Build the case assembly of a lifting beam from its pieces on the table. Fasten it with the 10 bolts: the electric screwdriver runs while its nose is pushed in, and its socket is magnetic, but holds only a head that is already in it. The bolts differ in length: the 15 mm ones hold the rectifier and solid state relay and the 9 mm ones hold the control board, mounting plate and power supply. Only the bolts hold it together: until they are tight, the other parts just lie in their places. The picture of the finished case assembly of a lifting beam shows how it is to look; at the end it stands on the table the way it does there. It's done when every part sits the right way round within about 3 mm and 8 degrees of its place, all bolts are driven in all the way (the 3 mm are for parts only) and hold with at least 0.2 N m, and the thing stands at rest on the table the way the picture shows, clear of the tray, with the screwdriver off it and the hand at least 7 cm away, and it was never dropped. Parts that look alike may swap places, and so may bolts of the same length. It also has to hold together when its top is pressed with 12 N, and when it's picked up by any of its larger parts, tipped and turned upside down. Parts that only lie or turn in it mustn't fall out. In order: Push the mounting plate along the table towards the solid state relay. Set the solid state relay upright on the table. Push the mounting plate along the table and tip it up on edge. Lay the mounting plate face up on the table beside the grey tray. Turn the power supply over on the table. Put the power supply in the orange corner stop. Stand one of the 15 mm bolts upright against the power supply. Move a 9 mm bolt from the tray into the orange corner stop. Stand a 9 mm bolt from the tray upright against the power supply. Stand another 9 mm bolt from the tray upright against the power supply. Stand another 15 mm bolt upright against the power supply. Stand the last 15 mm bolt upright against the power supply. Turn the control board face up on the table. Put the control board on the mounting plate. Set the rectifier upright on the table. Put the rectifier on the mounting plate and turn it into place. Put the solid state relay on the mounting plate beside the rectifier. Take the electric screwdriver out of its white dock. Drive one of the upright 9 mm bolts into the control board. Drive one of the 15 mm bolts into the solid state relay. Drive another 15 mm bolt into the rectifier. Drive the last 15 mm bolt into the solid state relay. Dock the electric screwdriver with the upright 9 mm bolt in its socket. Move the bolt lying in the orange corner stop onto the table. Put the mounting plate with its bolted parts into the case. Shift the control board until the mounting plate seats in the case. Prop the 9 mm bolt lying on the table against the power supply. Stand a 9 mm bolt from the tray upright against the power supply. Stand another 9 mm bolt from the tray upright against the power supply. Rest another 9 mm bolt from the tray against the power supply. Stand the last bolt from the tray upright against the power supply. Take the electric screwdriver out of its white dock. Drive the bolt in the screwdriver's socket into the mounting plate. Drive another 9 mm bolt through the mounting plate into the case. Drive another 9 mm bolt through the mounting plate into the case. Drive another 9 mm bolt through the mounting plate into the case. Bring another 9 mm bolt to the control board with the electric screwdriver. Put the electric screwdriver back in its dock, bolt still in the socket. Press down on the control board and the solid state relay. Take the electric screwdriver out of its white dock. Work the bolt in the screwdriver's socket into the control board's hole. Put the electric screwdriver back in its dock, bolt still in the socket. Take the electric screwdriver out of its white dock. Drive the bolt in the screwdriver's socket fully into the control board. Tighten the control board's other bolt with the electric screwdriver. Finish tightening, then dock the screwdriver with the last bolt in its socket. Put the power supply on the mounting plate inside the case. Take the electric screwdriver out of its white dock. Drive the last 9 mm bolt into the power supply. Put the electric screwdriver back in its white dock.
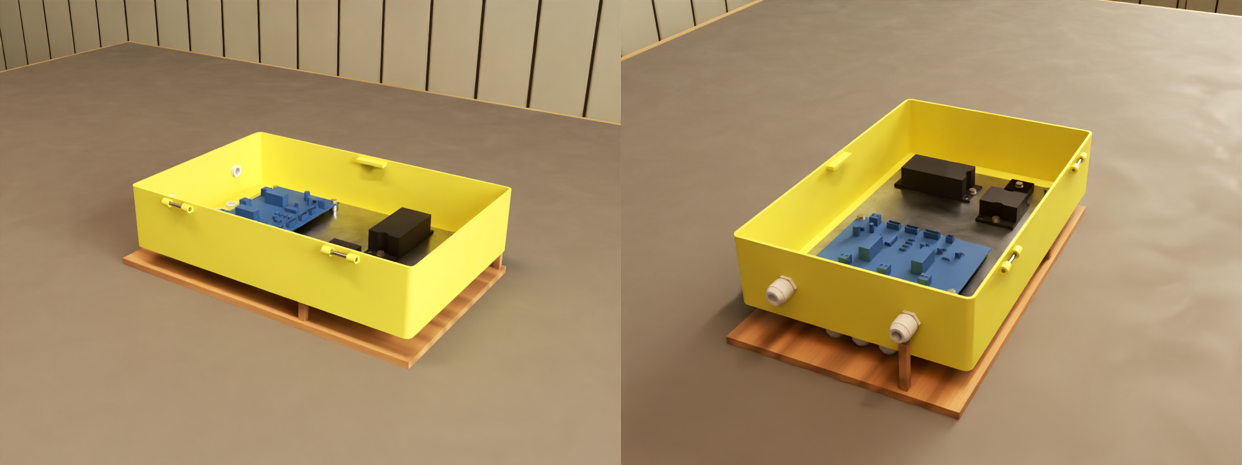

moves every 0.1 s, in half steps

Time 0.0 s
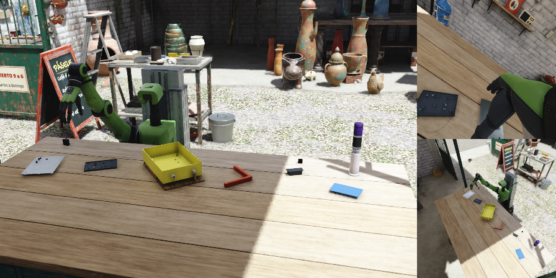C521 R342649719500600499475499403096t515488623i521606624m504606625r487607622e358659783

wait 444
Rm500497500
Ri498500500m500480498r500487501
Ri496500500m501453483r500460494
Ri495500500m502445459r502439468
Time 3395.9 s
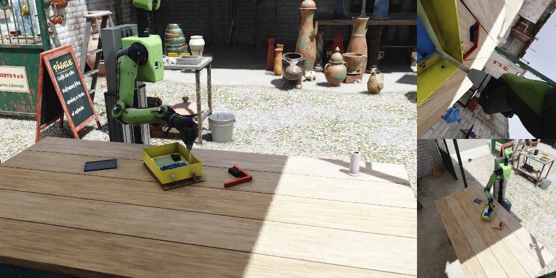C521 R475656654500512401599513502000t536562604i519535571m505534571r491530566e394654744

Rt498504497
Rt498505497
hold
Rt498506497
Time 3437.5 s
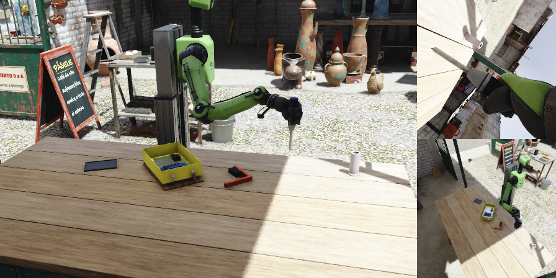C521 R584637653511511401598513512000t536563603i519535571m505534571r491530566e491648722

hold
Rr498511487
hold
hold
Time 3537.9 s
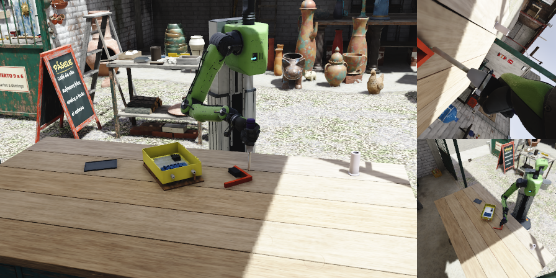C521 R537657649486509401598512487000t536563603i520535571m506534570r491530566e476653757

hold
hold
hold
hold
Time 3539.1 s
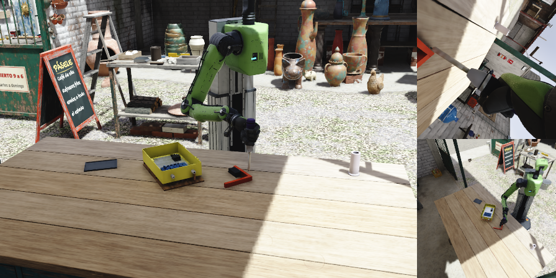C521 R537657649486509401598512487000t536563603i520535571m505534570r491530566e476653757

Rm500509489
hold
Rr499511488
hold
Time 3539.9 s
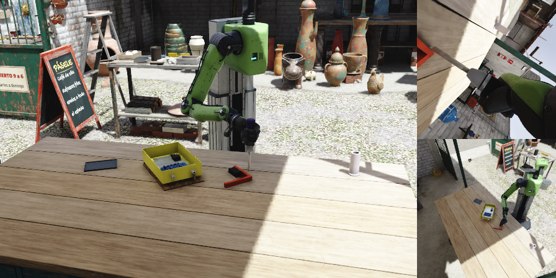C521 R537657649486509401598512487000t536563603i520535571m506534570r491530566e476653757

hold
hold
hold
Rm500509488r499511487
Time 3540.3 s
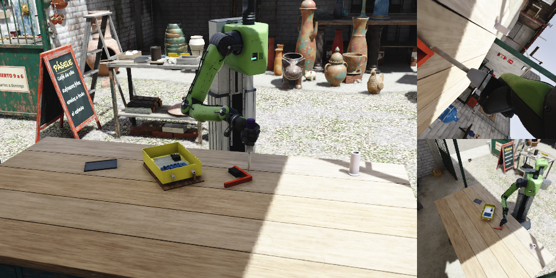C521 R537657649486509401598512487000t536563603i520535571m506534570r491530566e476653757

hold
hold
hold
hold
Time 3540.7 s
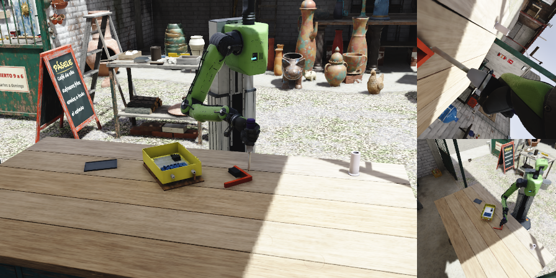C521 R537657649486509401598512487000t536563603i520535571m506534570r491530566e476653757

Rr500511487
hold
hold
hold
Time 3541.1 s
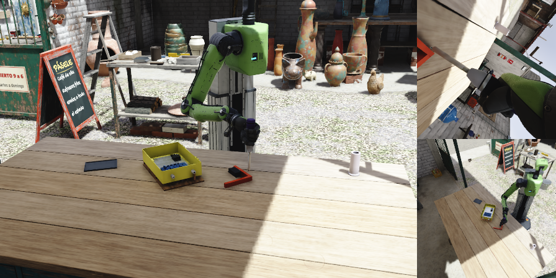C521 R537657649486509401598512487000t536563603i520535571m506534570r491530566e476653757

hold
hold
hold
Rm499509488r499510486
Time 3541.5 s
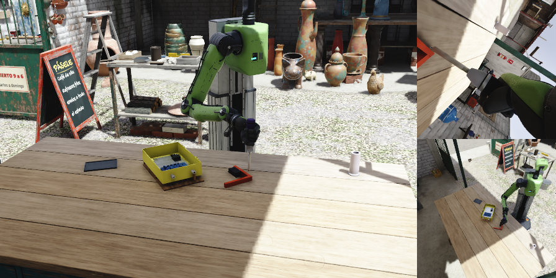C521 R537657649486509401598512487000t536563603i520535571m506534570r491530566e476653757

hold
hold
hold
hold
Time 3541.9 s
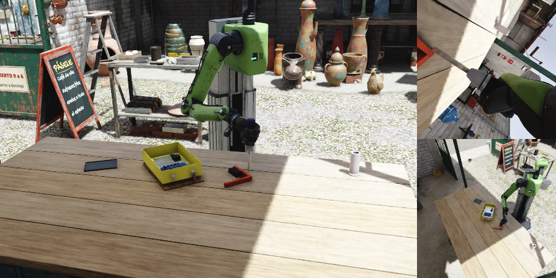C521 R537657649486509401598512487000t536563603i520535571m505534570r491530566e476653757

Rm500509488
hold
Rr499511487
hold
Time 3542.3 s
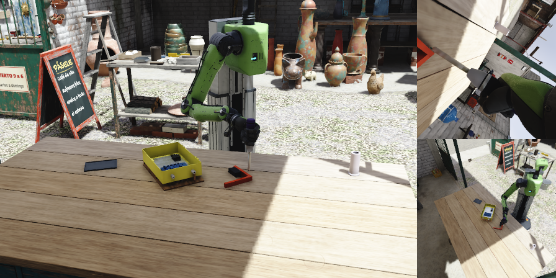C521 R537657649486509401598512487000t536563603i520535571m505534570r491530566e476653757

hold
hold
hold
Rm501509489
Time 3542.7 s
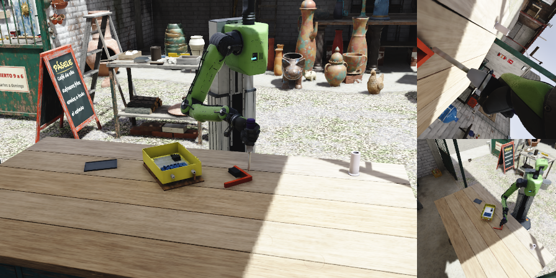C521 R537657649486509401598512487000t536563603i520535571m505534570r491530566e476653757

hold
hold
hold
hold
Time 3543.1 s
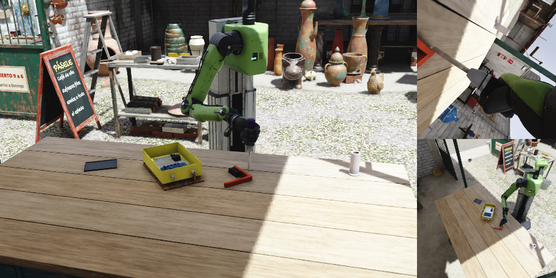C521 R537657649486509401598512487000t536563603i520535571m506534570r491530566e476653757

hold
hold
hold
hold
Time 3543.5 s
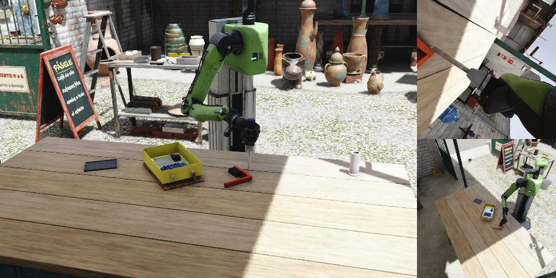C521 R537657649486509401598512487000t536563603i520535571m506534570r491530566e476653757

Rm500509488
hold
hold
hold
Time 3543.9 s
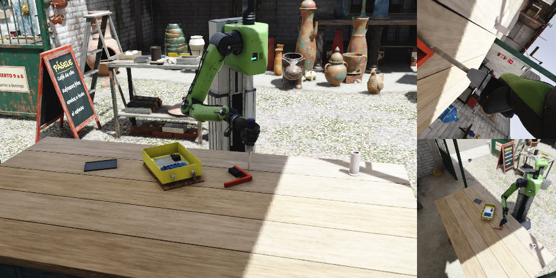C521 R537657649486509401598512487000t536563603i520535571m506534570r491530566e476653757

hold
hold
hold
Rm499509489
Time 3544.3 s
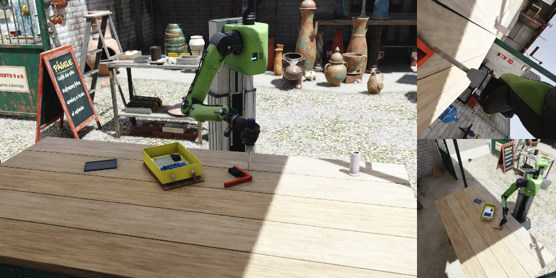C521 R537657649486509401598512487000t536563603i520535571m506534570r491530566e476653757

hold
hold
hold
hold
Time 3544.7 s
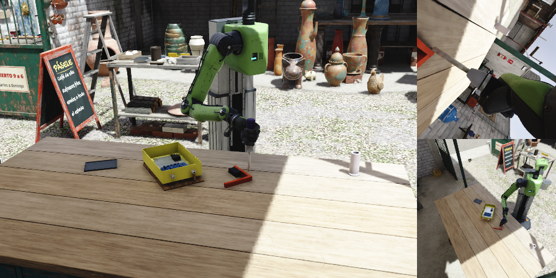C521 R537657649486509401598512487000t536563603i520535571m505534570r491530566e476653757

hold
Rm500509489
Rr499511488
hold
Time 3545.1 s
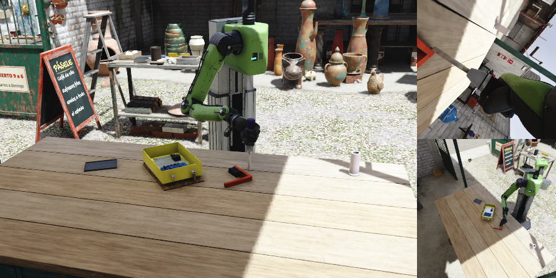C521 R537657649486509401598512487000t536563603i520535571m505534570r491530566e476653757

hold
Rm501509488
hold
hold
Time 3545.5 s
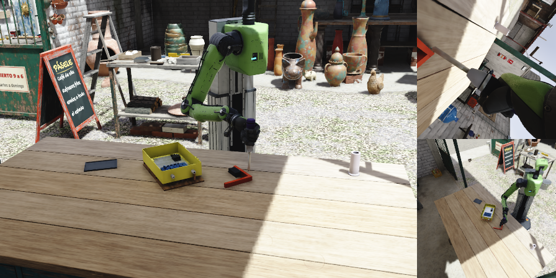C521 R537657649486509401598512487000t536563603i520535571m506534570r491530566e476653757

hold
Rr499511487
hold
Rm500509488
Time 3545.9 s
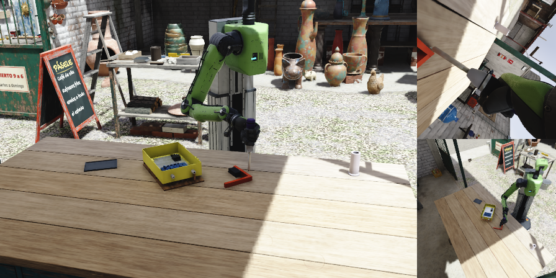C521 R537657649486509401598512487000t536563603i520535571m506534570r491530566e476653757

hold
hold
hold
hold
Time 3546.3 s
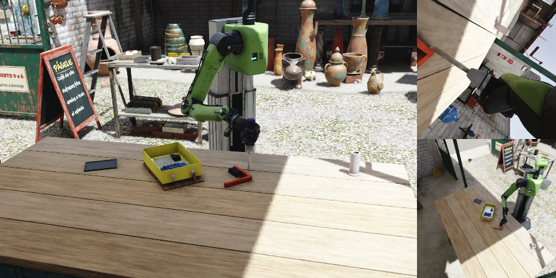C521 R537657649486509401598512487000t536563603i520535571m506534570r491530566e476653757

hold
hold
hold
hold
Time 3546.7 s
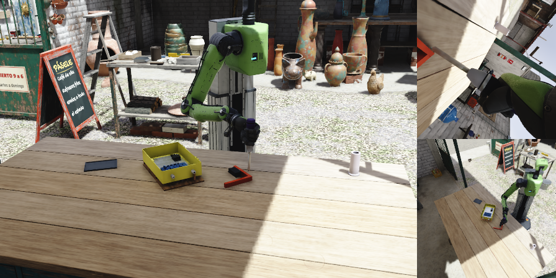C521 R537657649486509401598512487000t536563603i520535571m506534570r491530566e476653757

hold
hold
hold
hold
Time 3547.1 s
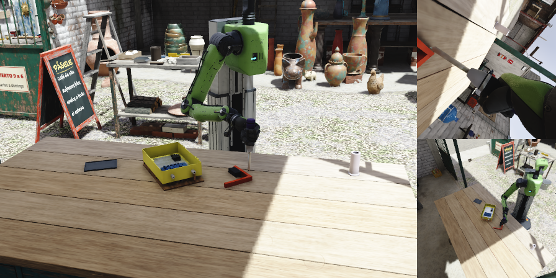C521 R537657649486509401598512487000t536563603i520535571m506534570r491530566e476653757

Rr500511486
Rm499509488
hold
hold
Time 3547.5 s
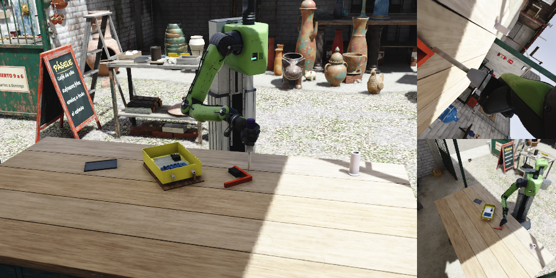C521 R537657649486509401598512487000t536563603i520535571m505534570r491530566e476653757

hold
Rm500509488
hold
hold
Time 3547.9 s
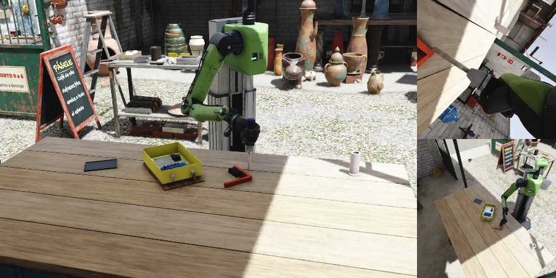C521 R537657649486509401598512487000t536563603i520535571m505534570r491530566e476653757

Rr499511487
hold
hold
hold
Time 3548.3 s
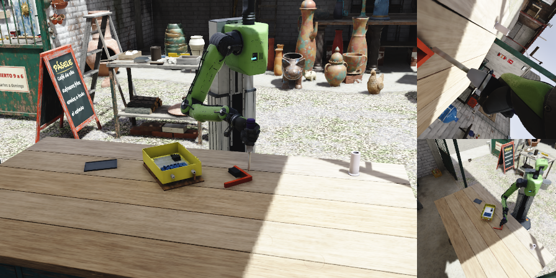C521 R537657649486509401598512487000t536563603i520535571m505534570r491530566e476653757

hold
hold
Rm501509488
hold
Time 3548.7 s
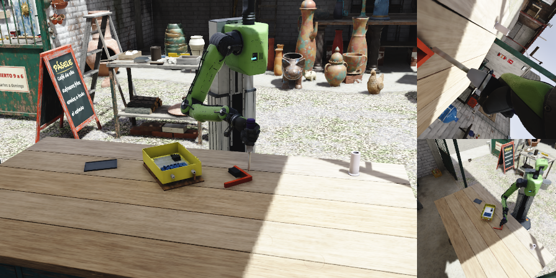C521 R537657649486509401598512487000t536563603i520535571m505534570r491530566e476653757

hold
hold
hold
hold
